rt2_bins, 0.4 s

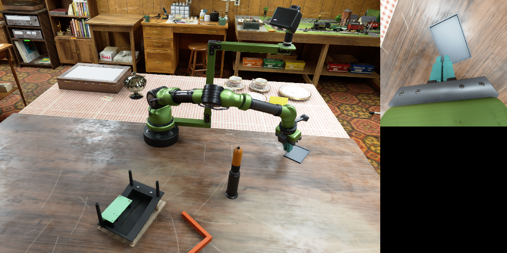R 60 582 800, -24 26 -94, 74 68 0, 7. Camera 1036 231 1515, -83 -7 -55, -10 99 2

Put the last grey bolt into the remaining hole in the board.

0 159 70 130 126 128 185 235
